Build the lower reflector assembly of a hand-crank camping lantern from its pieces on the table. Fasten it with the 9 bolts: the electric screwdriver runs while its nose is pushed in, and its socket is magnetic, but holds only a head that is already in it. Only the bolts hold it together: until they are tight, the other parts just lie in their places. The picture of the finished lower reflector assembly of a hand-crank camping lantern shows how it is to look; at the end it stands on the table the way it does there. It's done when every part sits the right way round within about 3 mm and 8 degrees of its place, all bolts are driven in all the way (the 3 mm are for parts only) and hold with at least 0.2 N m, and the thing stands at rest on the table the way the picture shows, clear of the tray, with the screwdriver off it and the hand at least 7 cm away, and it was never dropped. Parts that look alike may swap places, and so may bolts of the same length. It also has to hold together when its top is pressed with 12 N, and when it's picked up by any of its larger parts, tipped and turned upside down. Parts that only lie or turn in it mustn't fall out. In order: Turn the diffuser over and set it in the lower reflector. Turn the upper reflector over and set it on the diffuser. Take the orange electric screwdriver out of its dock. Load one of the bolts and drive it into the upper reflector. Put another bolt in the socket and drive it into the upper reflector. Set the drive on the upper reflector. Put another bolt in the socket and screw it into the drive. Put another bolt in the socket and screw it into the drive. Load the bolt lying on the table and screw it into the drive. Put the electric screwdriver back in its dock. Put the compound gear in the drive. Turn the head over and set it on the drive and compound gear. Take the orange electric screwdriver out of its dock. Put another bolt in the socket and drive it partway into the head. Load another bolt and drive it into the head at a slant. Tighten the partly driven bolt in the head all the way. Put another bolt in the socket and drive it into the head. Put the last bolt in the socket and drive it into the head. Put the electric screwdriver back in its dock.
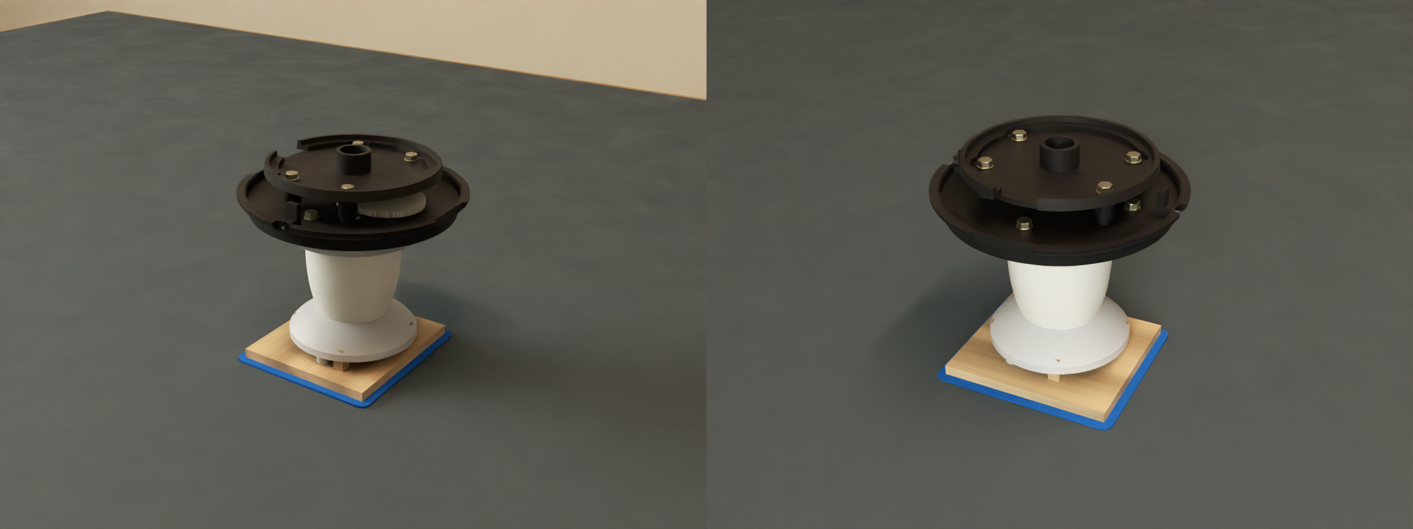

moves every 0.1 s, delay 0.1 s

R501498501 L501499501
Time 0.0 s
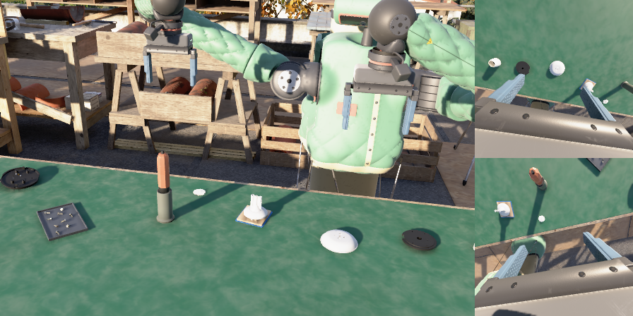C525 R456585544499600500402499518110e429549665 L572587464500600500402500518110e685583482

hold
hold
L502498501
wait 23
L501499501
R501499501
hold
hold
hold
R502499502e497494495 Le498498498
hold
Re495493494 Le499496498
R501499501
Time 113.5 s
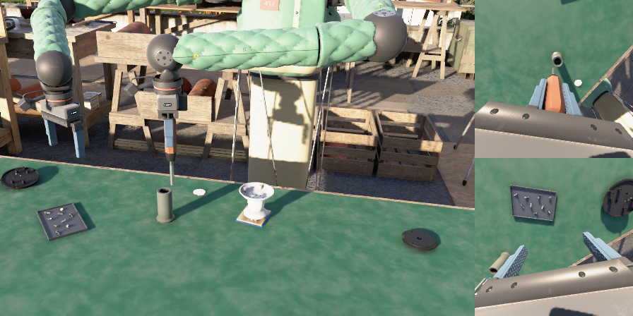C525 R390629518500600501424499565110e357547637 L462611502499600500481500598029e590543519

R506530465499517500500 L533492494500483500500
R506530470500515501500 L533492494500483500500e522500499
R505529475500512501500 L532491494500482500500
R503525483499509500500 L531492494500482500500
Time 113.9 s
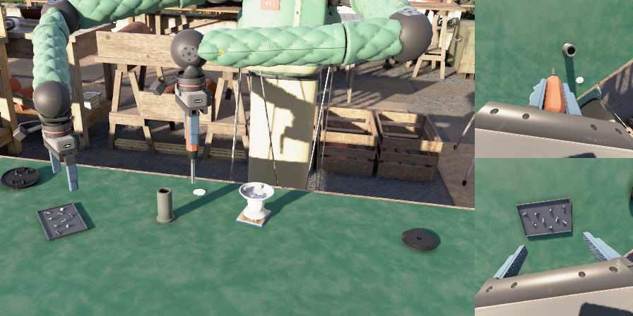C525 R392643504500600502441498581110e363555623 L476609498499600499456500590029e603542518

R502520491499505500500 L531493494500483500500
R501513497499502501500 L532492493500483500500e521500501
R502506499 L533492493500483500500
L534492493500483500500
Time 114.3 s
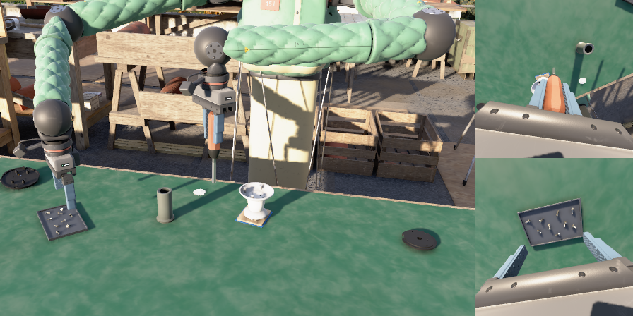C525 R393650501499600501445499583110e366558620 L490606494499600499434500575029e616541518

L534492493501483500500
L534493492501482500500e522499503
Re505502491 L533493493500482500500
L534492494500483499500
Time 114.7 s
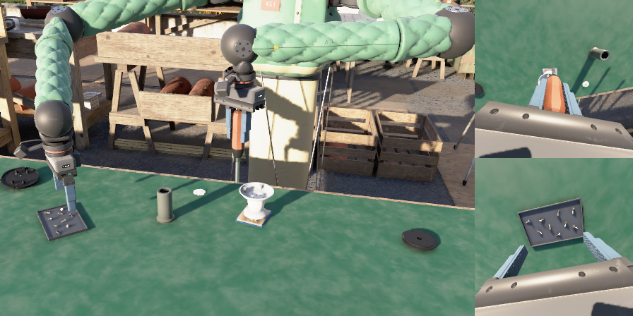C525 R393651501499600501445499583110e366558620 L505604490499600499416500555029e629540520

L535491494500482499500
L534493495500483500500
L532492494500484500500
L529493494500485500500
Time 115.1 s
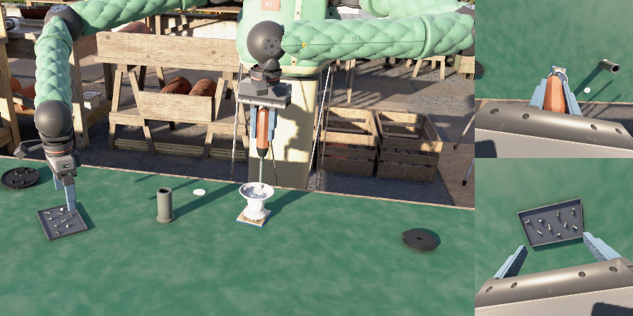C525 R393650501499600501445499583110e366558619 L519602487500600499405500531029e642539523

L522494496500488500500
L515496497500492500500
L508497499500496500500
hold
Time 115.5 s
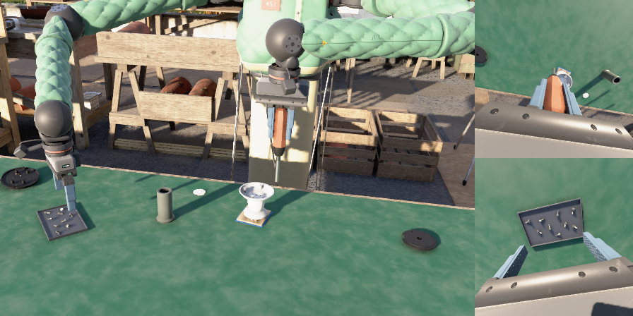C525 R393650501499600501445499583110e366558620 L526600485500600500402500519029e647539525

hold
R501498501
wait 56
R501498501500501500460
R500498501500503500460
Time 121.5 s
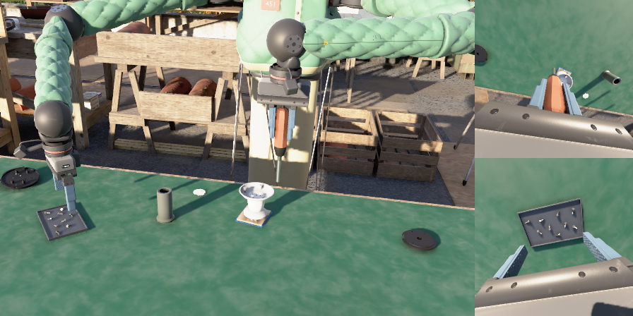C525 R393650501499600501445499583110e366558619 L526601485500600500402500518029e647539525

R500498500500505500460
R499499499500509501460
R499500498501512501460
R498501497501515501460
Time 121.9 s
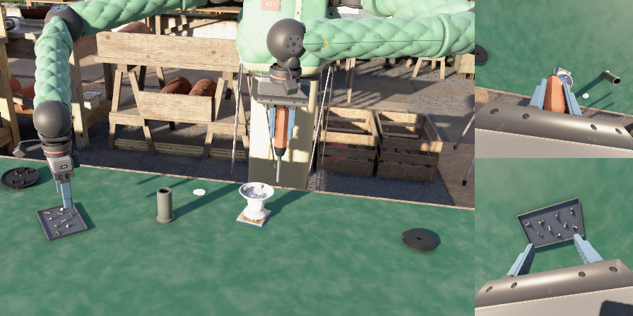C525 R392651500499600501454498589058e366559619 L526600485500600500402500518029e648539525

R497501497501517502462
R497501498501517502500
R498501498500518502500
R498501498500517502500e509504486
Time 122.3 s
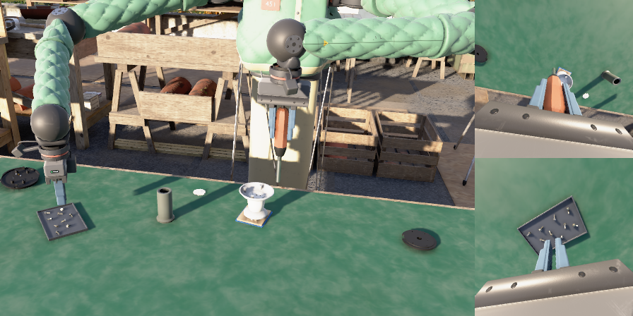C525 R391652499498600504478496597009e368560617 L526601485500600500402500518029e647539525

R498500498500517502500
R498500497500517502500 L502498501
R498501498500517502500
R498501498500517502500
